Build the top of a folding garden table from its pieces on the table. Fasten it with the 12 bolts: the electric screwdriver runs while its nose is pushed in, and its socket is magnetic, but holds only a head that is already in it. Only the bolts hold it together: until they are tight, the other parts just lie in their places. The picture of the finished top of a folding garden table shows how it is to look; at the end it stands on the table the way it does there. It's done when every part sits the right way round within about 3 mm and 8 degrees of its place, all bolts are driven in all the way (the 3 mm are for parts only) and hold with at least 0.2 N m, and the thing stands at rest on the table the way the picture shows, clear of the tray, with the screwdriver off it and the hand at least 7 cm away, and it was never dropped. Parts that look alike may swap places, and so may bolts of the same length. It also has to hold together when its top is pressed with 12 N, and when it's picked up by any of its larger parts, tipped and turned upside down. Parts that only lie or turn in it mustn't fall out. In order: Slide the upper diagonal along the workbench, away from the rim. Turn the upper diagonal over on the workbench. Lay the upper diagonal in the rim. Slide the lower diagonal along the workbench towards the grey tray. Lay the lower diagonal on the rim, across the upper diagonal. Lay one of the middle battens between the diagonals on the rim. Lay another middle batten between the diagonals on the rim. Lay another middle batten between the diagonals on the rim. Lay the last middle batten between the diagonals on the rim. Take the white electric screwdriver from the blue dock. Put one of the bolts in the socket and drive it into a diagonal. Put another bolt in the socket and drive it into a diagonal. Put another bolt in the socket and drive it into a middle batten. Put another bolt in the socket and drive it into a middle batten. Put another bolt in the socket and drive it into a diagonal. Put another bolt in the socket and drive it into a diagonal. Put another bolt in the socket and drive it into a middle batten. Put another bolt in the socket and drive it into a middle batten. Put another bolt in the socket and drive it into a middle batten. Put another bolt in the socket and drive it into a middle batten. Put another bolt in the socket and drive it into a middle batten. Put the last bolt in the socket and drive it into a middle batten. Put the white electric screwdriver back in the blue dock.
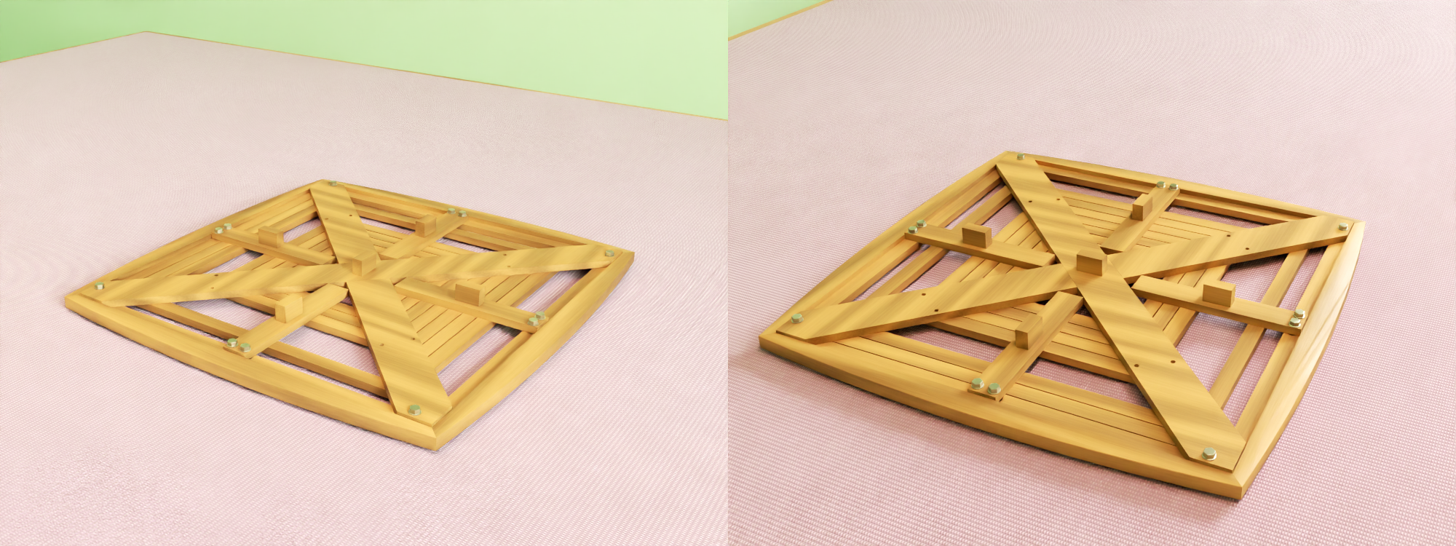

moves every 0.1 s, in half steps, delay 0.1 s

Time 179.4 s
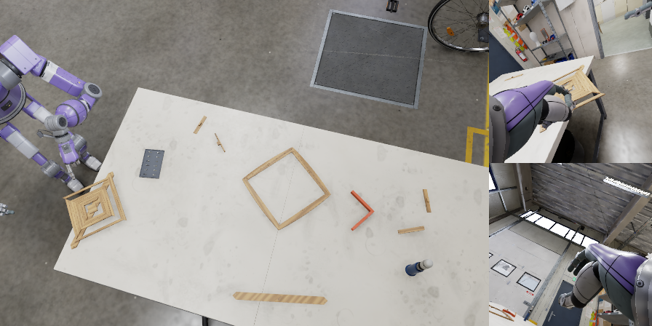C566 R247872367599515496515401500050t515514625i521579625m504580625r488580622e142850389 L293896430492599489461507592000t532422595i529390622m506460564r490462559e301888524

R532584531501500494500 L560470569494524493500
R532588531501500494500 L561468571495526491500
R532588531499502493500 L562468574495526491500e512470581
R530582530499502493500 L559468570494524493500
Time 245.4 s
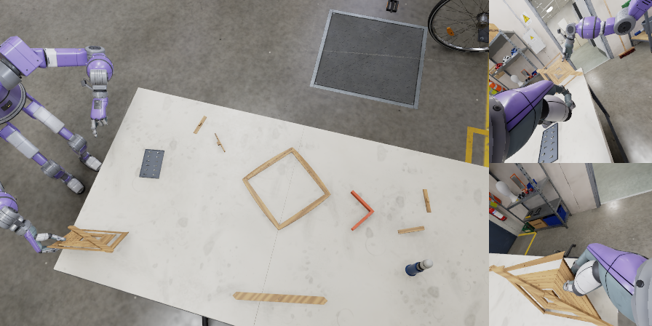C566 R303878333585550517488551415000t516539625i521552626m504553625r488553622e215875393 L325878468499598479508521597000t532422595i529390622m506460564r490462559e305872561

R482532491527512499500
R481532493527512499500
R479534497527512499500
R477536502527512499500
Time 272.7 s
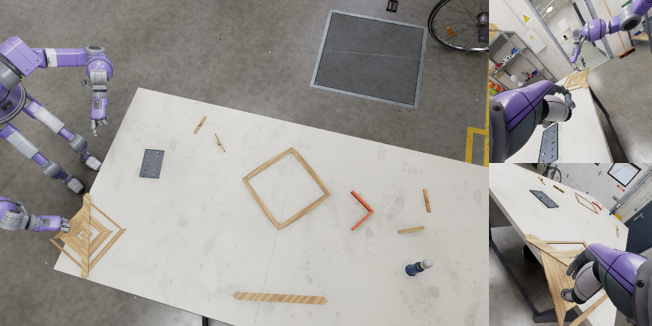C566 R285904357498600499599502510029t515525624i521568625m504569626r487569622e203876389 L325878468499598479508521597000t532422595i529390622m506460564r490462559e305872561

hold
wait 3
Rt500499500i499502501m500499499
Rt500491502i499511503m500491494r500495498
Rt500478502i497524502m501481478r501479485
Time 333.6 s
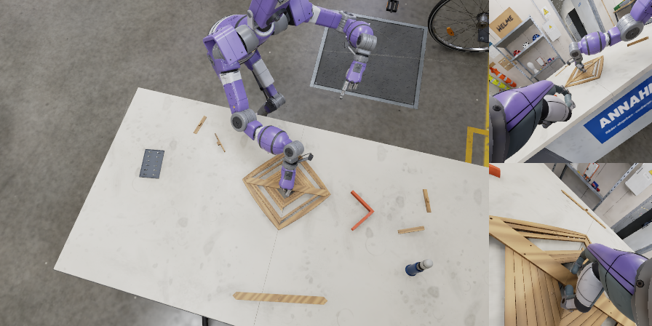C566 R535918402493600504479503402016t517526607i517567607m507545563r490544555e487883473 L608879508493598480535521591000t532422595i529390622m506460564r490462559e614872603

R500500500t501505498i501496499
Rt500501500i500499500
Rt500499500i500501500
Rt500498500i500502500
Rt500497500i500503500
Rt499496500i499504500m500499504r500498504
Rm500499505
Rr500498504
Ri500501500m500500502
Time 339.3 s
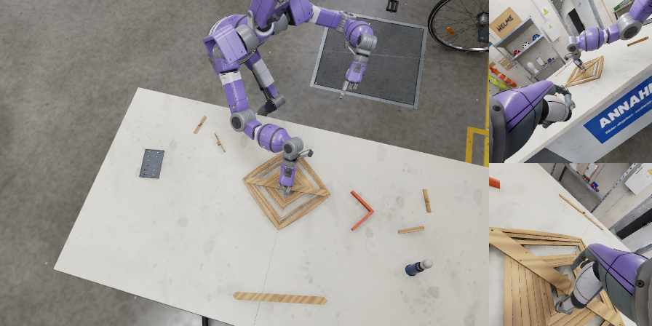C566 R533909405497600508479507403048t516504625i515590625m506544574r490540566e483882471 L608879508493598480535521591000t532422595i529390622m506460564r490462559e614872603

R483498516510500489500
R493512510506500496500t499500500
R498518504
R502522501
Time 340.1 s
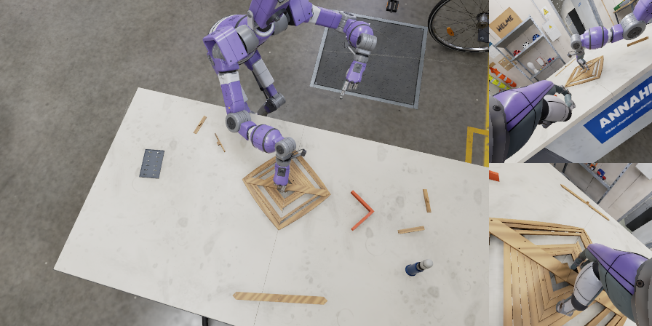C566 R531913408502599514479514403048t515504624i515590625m506544574r490540566e480885473 L608879508493598480535521591000t532422595i529390622m506460564r490462559e614872603

R499502506
R498502508i500500501
R499502506
hold
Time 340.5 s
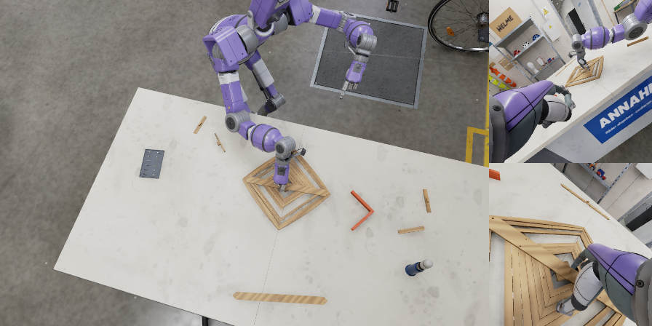C566 R531914410502599514479514403049t515504624i515592625m506544574r490540566e480886474 L608879508493598480535521591000t532422595i529390622m506460564r490462559e614872603

R500500500i500498500
R499498497
R498494495
R498486495
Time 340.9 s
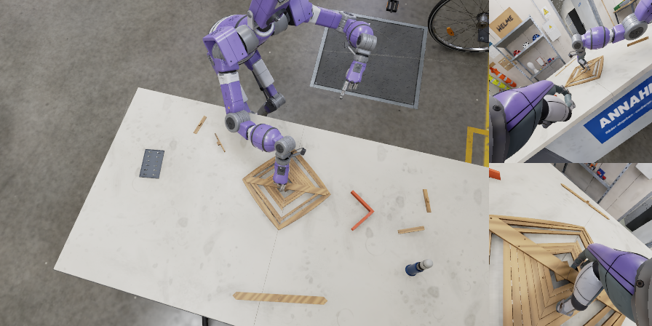C566 R530913409502599514479514403049t515504624i515590625m506544574r490540566e480886473 L608879508493598480535521591000t532422595i529390622m506460564r490462559e614872603

R499476497
R498468499
R500468500
R500474500i500501500
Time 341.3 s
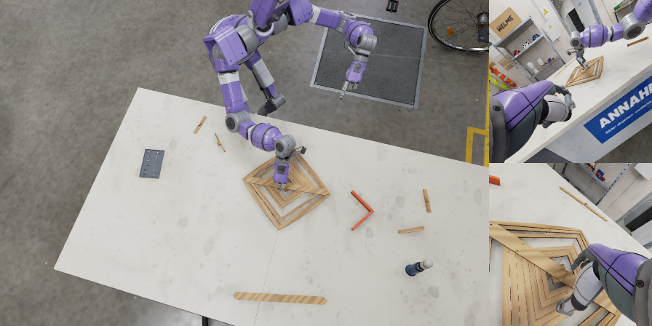C566 R530908409502599514479514403048t515504624i515590625m506544574r490540566e480884472 L608879508493598480535521591000t532422595i529390622m506460564r490462559e614872603

R502482501
R500492500
hold
hold
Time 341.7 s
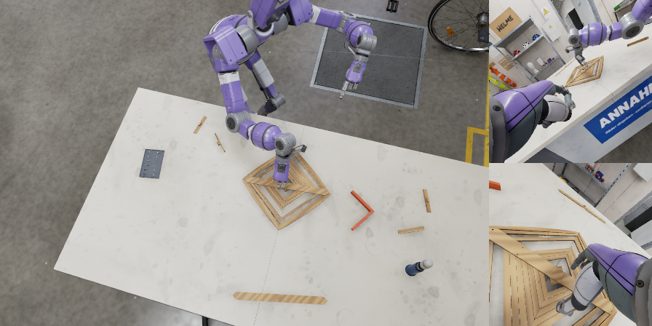C566 R530905409502599514479514403049t515504624i515591625m506544574r490540566e481883471 L608879508493598480535521591000t532422595i529390622m506460564r490462559e614872603

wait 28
R500504500
R499516502
R499526502501498498500
R499528502
R498526499
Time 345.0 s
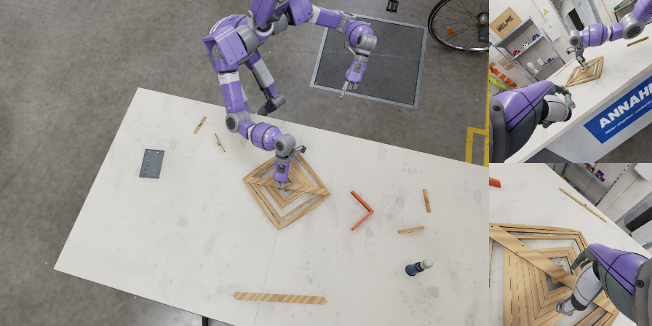C566 R530909409503599514480515403049t515504624i515591625m506544574r490540566e480885473 L608879508493598480535521591000t532422595i529390622m506460564r490462559e614872603

R498524499
R497520501
R496512503
R495504502
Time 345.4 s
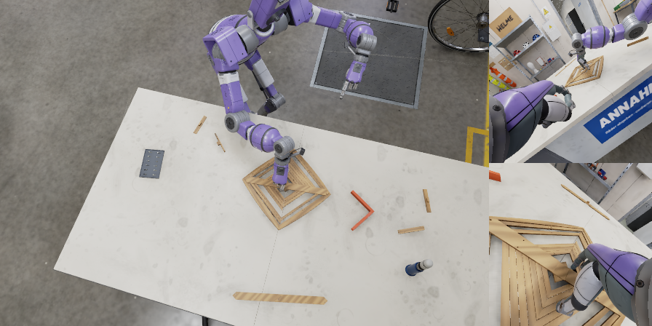C566 R530914409503599514480515403049t515504624i515591625m506544574r490540566e479886474 L608879508493598480535521591000t532422595i529390622m506460564r490462559e614872603

R493500501
R492500503
R492500503
R492500503
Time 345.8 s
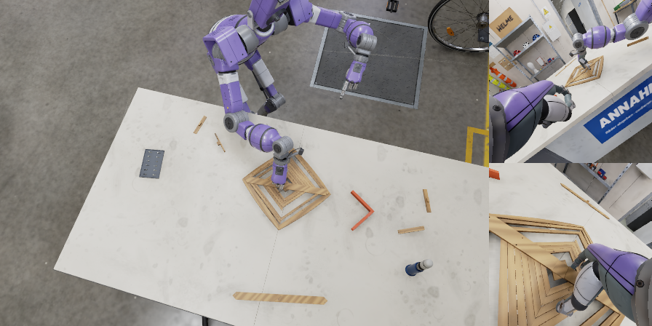C566 R528914410503599514481514403049t515504624i515590625m506544574r490540566e478887474 L608879508493598480535521591000t532422595i529390622m506460564r490462559e614872603

R493500501i499500500
R495502502
hold
hold
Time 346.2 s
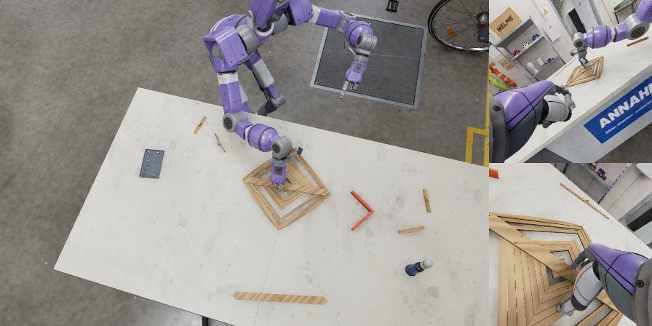C566 R528914410503599514481514403049t515504624i516590626m506544574r490540566e477888474 L608879509493598480535521591000t532422595i529390622m506460564r490462559e614872603

R501500498
R503496499
R504488500
R504478502
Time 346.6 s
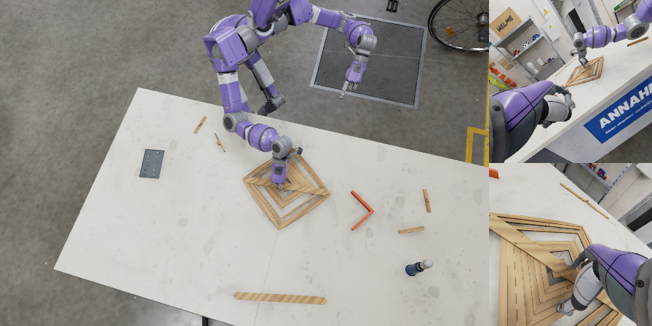C566 R528913410503599514480515403049t515504624i515591625m506544574r490540566e477887474 L608879508493598480535521591000t532422595i529390622m506460564r490462559e614872603

R502470501i499499499
R500468500i500499500
R501472498
R501480498
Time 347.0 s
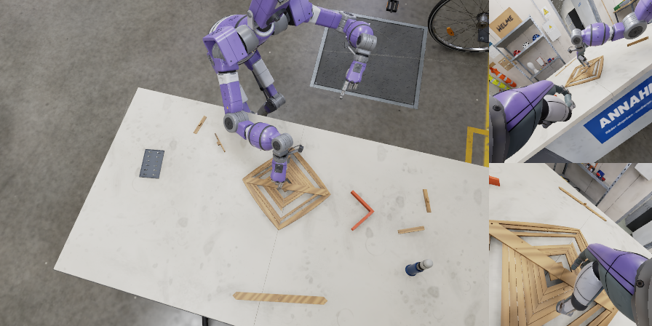C566 R528907410503599514480514403049t515504624i514590625m506544574r490540566e478885472 L608879508493598480535521591000t532422595i529390622m506460564r490462559e614872603

hold
hold
hold
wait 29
R500496500
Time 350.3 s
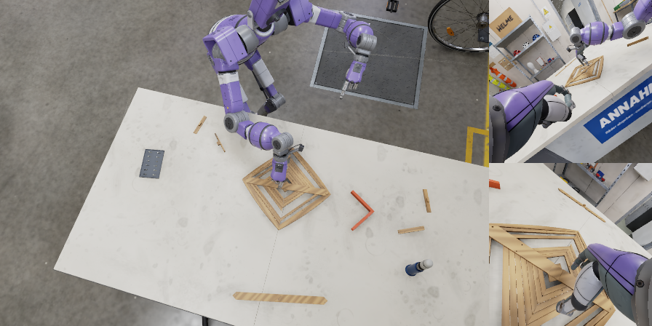C566 R528906410503599514480515403048t515504624i515590625m506544574r490540566e479884472 L608879508493598480535521591000t532422595i529390622m506460564r490462559e614872603

R500486500
R500478500
R500474500
R500478500
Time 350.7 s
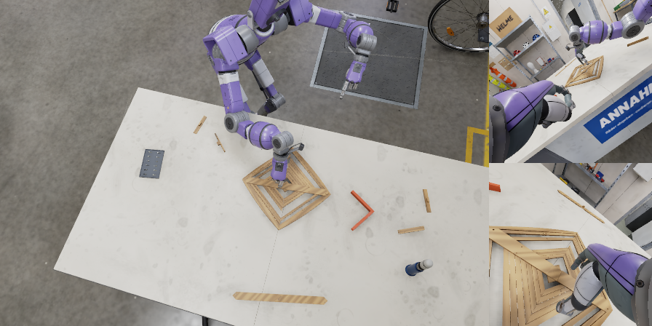C566 R528902410503599514480514403048t515504624i515590625m506544574r490540566e479883471 L608879508493598480535521591000t532422595i529390622m506460564r490462559e614872603

R500486500
hold
hold
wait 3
B504499505
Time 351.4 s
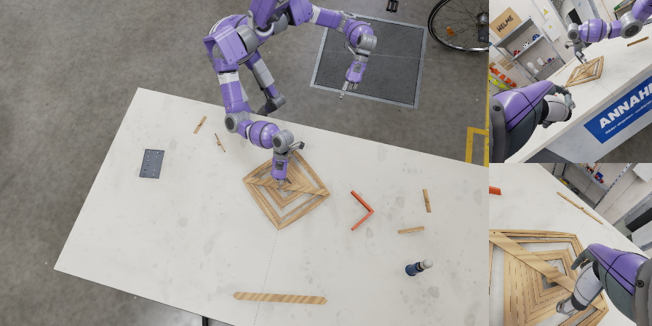C566 R528900410503599514480515403048t515504624i515590625m506544574r490540566e480882470 L608879508493598480535521591000t532422595i529390622m506460564r490462559e614872603

B515495519
B527491535
B533489542
B527491533
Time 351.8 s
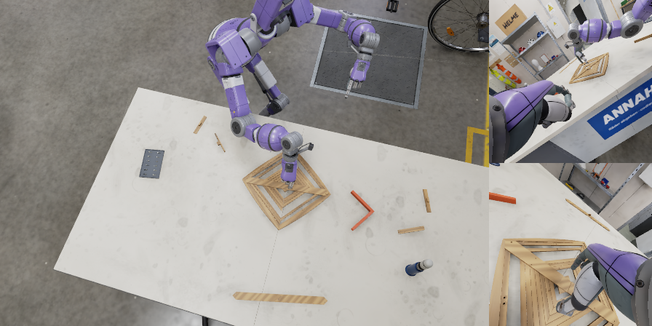C566 R545900404502599515488515402048t515504624i515590625m506544574r490540566e492882461 L617879509495598480527521594000t532422595i529390622m506460564r490462559e615872604

R499498502
hold
R495494506498500499500
R499498502
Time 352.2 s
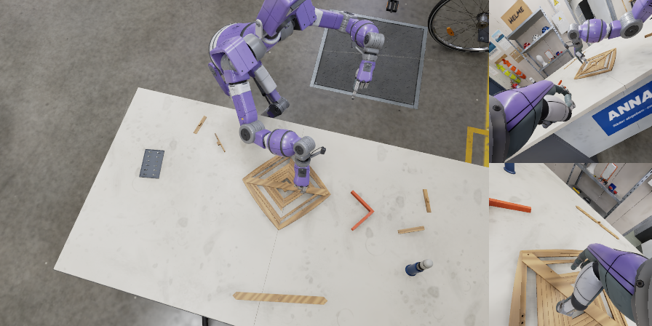C566 R551900403502599514491514401048t515504624i515590625m506544574r490540566e496882457 L620878510495598479525521595000t532422595i529390622m506460564r490462559e616872604

hold
hold
hold
hold
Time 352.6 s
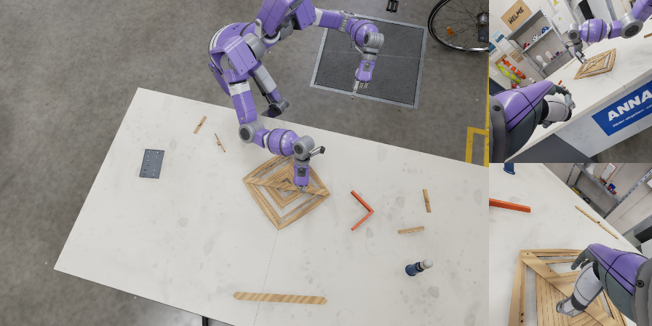C566 R551900402502599514491514401048t515504624i515590625m506544574r490540566e496882458 L620879509495598480525521595000t532422595i529390622m506460564r490462559e616872604

hold
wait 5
R512502494496502500500
R527506486488504501500
R543510480483506503500
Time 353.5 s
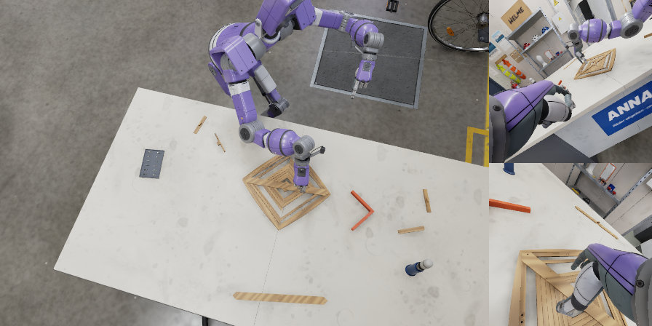C566 R552900402502599512490512401048t515504624i515590625m506544574r490540566e498882458 L620879509495598480525521595000t532422595i529390622m506460564r490462559e616872604

R551514478479508503500
R556514476477508502500
R557512474476510504500
R552510474479508503500
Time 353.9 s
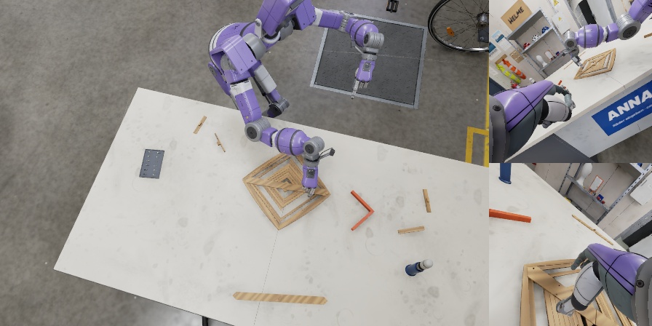C566 R563903396499600497485497401048t515504624i515590625m506544574r490540566e507879459 L620879509495598480525521595000t532422595i529390622m506460564r490462559e616872604

R543510479481506502500
R527508486487504500500
R512502494493502501500
R501500498
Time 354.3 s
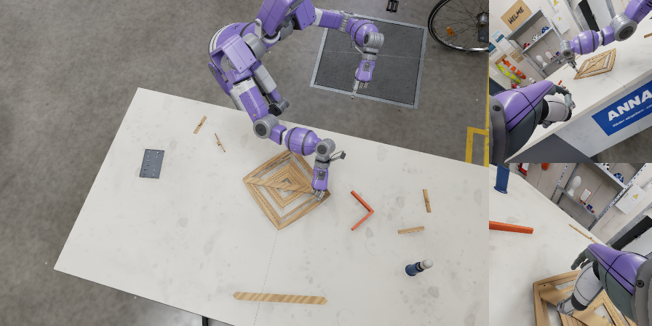C566 R570905392497599487481487403048t515504624i515590625m506544574r490540566e513877461 L620879509495598480525521595000t532422595i529390622m506460564r490462559e616872604

R500500500
hold
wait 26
R500502500
R498514499
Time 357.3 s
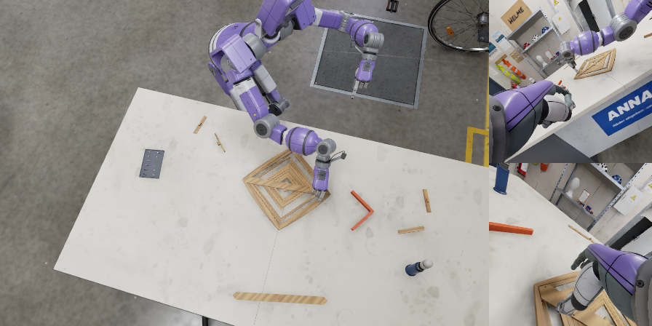C566 R570905392497599486481486403048t515504624i515590625m506544574r490540566e513876461 L620879509495598480525521595000t532422595i529390622m506460564r490462559e616872604

R496526498501500498500
R496530498
R498526499
R500522500
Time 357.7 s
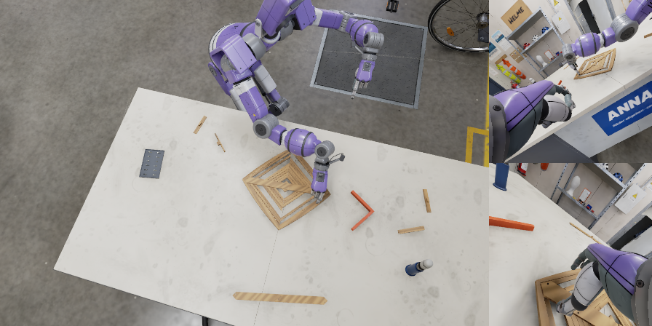C566 R570910391497599487480486403048t515504624i515590625m506544574r490540566e512878462 L620879509495598480525521595000t532422595i529390622m506460564r490462559e616872604

R500522500
R499518497
R498512495
R498508495
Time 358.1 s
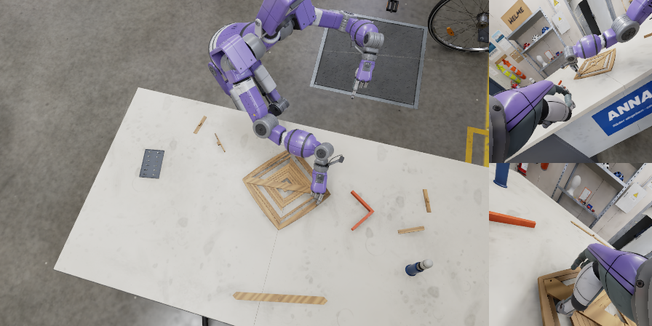C566 R570913391498599487480486403050t515502624i515590625m506544574r490540566e512879462 L620878509495598479525521595000t532422595i529390622m506460564r490462559e616872604

R497508492
R497508492t501502501
R495508491
Rt501505501
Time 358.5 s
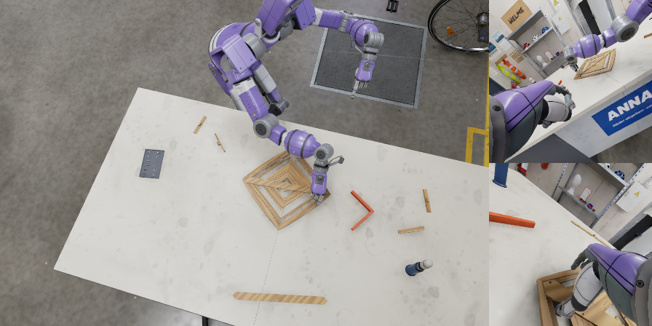C566 R570913390498599487480487403054t515498624i515590625m506544574r490540566e512878462 L620879509495598479525521595000t532422595i529390622m506460564r490462559e616872604

Rt501507501
R498506499t501509501
R499504502t501510501
R500496504t501510501
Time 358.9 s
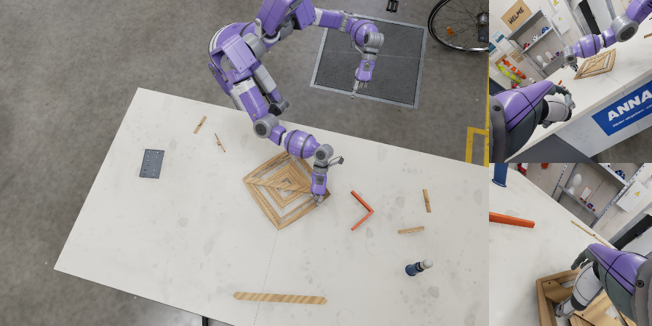C566 R569913390498599487480487403049t515503625i515590625m506544574r490540566e512878462 L620879509495598480525521595000t532422595i529390622m506460564r490462559e616872604

R503482504t500505500
R499472502
R498468499t499498500
R500472500t499496500
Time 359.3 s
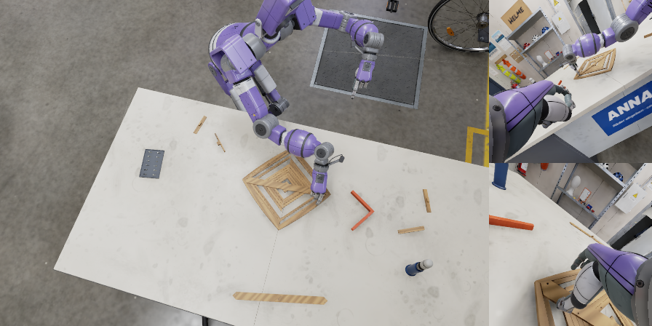C566 R569908390498599486480486403045t515508625i515590625m506544574r490540566e512878461 L620879509495598480525521595000t532422595i529390622m506460564r490462559e616872604

R502478501
R502488501
Rt500499500
hold
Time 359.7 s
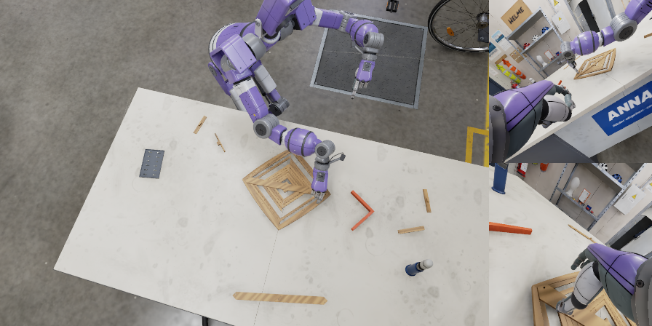C566 R570906390497599486480486403048t515504625i515590625m506544574r490540566e513877461 L620879509495598480525521595000t532422595i529390622m506460564r490462559e616872604

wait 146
R500494500
R500480500
R500472500
R500482500
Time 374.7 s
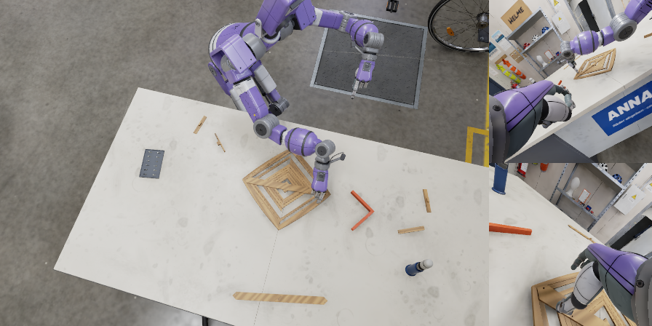C566 R570903390498599486481486403048t515504625i515590625m506544574r490540566e513876460 L620879509495598480525521595000t532422595i529390622m506460564r490462559e616872604

R500494500
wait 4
Rt501503500i501502500
Rt507517500i504507499m500499498
Rt513545493i506514498m499498495r500499498
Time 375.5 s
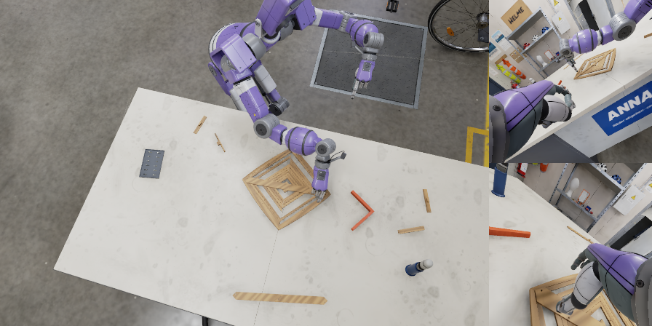C566 R570902390497599486480486403047t515505625i515591625m506544574r490540566e513875460 L620879509495598480525521595000t532422595i529390622m506460564r490462559e616872604

Rt513562478i508514498m499497491r500498496
Rt511553475i510511497m499498493r500498494
Rt506529481i507507497m500499495
Rt503514487i505504498r500499497
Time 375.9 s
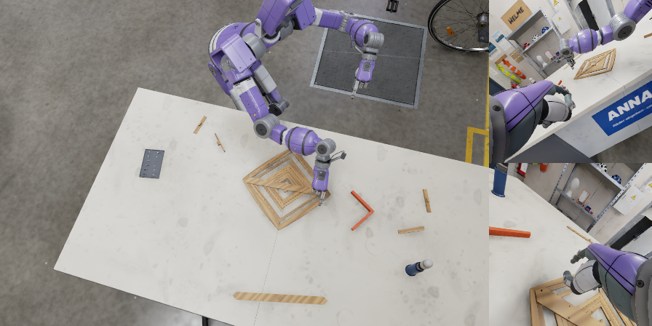C566 R570902390497599486480486403000t530568605i526606623m505541566r490538561e513875460 L620879509495598480525521595000t532422595i529390622m506460564r490462559e616872604

hold
Rt501505494i501501500r500500499
hold
hold
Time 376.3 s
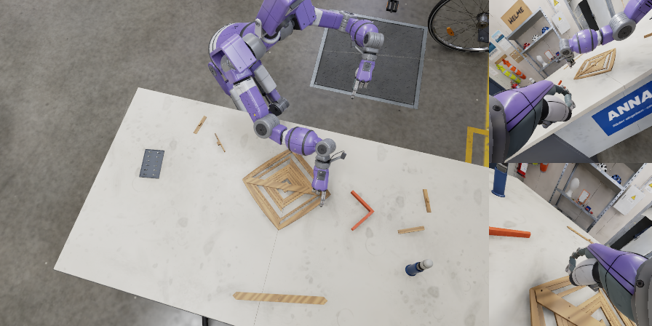C566 R570902390497599486480486403000t533577595i529610621m506541565r490538559e513875460 L620879509495598480525521595000t532422595i529390622m506460564r490462559e616872604

R500496500
R498490499
R498490499
hold
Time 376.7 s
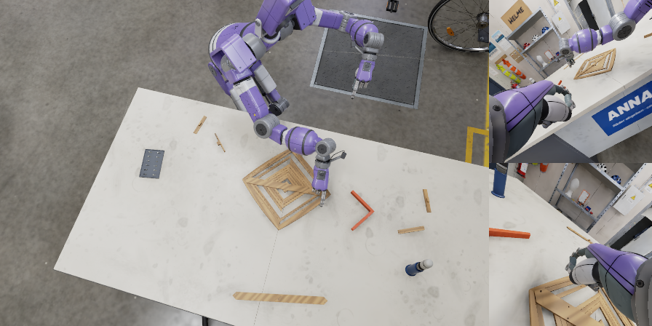C566 R569900390498599486480486403000t533578594i529610621m506541564r490538559e513875460 L620879509495598480525521595000t532422595i529390622m506460564r490462559e616872604

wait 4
B501500501
B509503508
B524508521
B539513534
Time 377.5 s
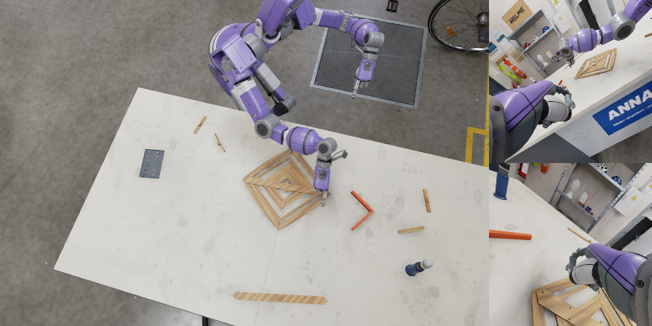C566 R576899391498599486483486402000t533578594i529610621m506541564r490538559e519875458 L624878511496598479522521595000t532422595i529390622m506460564r490462559e618872605

B550516543
B554518547
B552518545
B546516541
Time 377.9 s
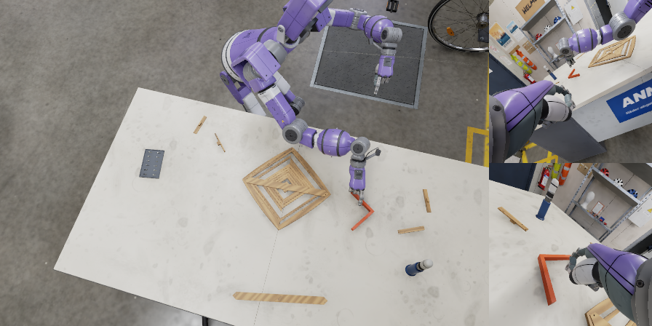C566 R614900391499599486494486401000t533578594i529610621m506541564r490538559e544875453 L648879516498598479511521597000t532422595i529390622m506460564r490462559e629872608

B534511530
B518505516
B509502508
B515501512
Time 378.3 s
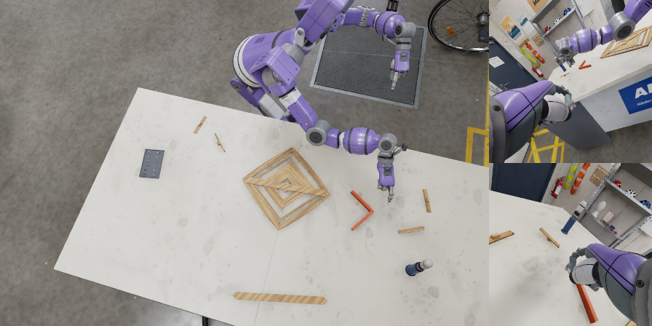C566 R640900394500599486502486401000t533578594i529610621m506541564r490538559e570875450 L663879521499598479504521598000t532422595i529390622m506460564r490462559e639872612

B530503525
B546505536
B556506544
B558506545
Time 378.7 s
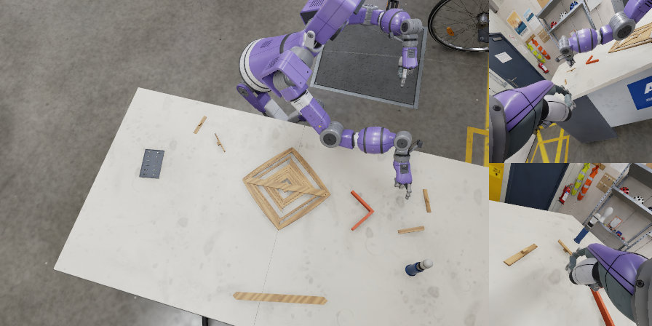C566 R669900397502599486511486402000t533578594i529610621m506541564r490538559e594875446 L680879526502598479495521598000t532422595i529390622m506460564r490462559e648872614

B553506542
B543505535
B531504525
B514502511
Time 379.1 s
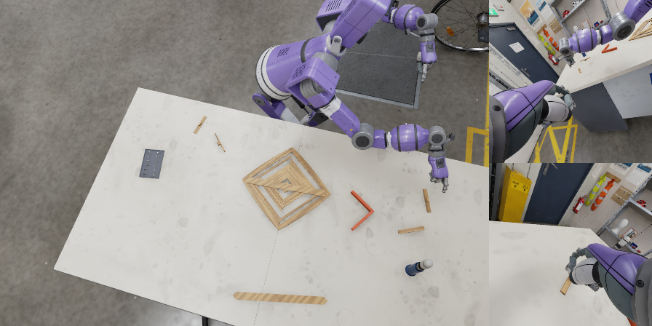C566 R702901403503599487521486403000t533578594i529610621m506541564r490538559e621875445 L700879532503598479484521597000t532422595i529390622m506460564r490462559e657872617

hold
hold
hold
hold
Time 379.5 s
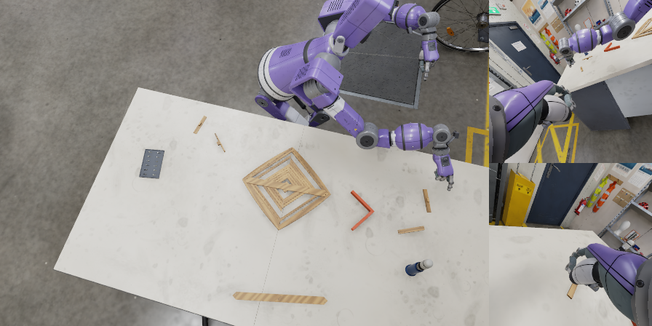C566 R702900404503599487521486403000t533578594i529610621m506541564r490538559e622875445 L699878533504598479484521596000t532422595i529390622m506460564r490462559e658872618

hold
hold
hold
hold
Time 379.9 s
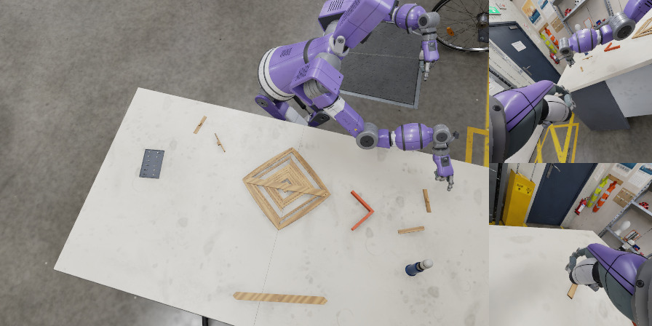C566 R702900404503599487521486403000t533578594i529610621m506541564r490538559e622875445 L700879533504598479484521596000t532422595i529390622m506460564r490462559e658872618

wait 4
R500498500
L500498500
Re504510497 Le505508498
hold
R500500500e505518494 Le511516496
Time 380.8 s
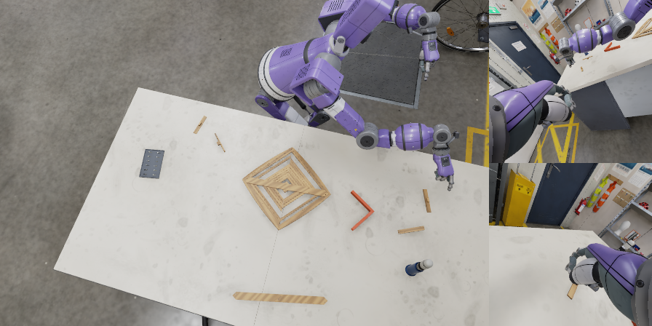C566 R702900404503599487521486403000t533578594i529610621m506541564r490538559e623877444 L700879533504598479484521596000t532422595i529390622m506460564r490462559e659873617

Re508518493 Le513516495
Re508526493 Le516520494
Re508522493 L500496500e516518494
R500498500e511526492 Le519522493
